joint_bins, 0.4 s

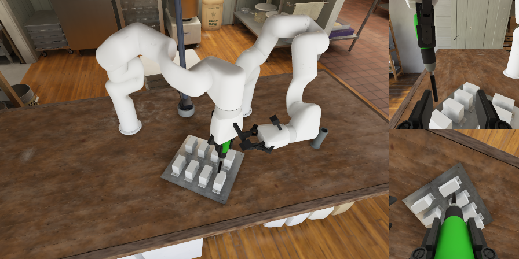R joints 25 24 17 75 -8 79 22, 538 34 1058, 4 2 -100, 34 -94 -1, 34. L joints -32 18 22 130 76 91 -146, 480 163 986, -1 -100 0, -100 1 0, 55. Camera 989 -172 1624, -68 16 -71, 22 98 0

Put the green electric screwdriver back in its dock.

144 126 117 133 129 128 223 0 133 126 132 131 136 122 127 158
